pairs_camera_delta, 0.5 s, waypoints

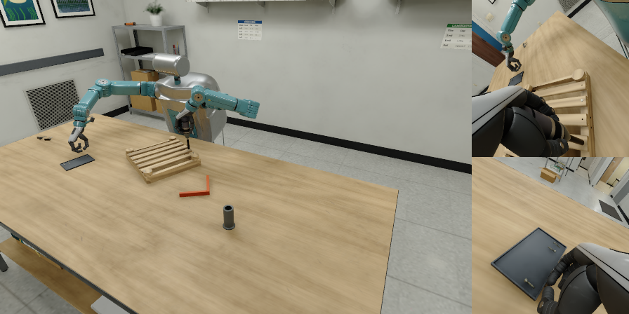R -847 -31 1592, 30 85 43, -61 52 -60, 0, tips 18 37 106, 19 57 108, 7 43 74. L -254 -132 1482, 11 89 44, 96 1 -26, 25, tips 18 -27 123, 24 -67 124, 6 -67 123. Base. Camera 761, -2 -87 -49

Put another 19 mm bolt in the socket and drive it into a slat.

R: position x=+0 y=+1 z=+0 thumb thumb_x=+0 thumb_y=+0 thumb_z=+0 index index_x=+0 index_y=+0 index_z=+0 middle middle_x=+0 middle_y=+0 middle_z=+0 | L: position x=+1 y=+9 z=+5 rotation rx=+0.4 ry=+0.1 rz=+0.0 grip=-15 thumb thumb_x=+0 thumb_y=-31 thumb_z=-13 index index_x=-3 index_y=+16 index_z=-6 middle middle_x=+0 middle_y=+15 middle_z=-7 | base forward=+0 left=+0 turn_left=+0.0
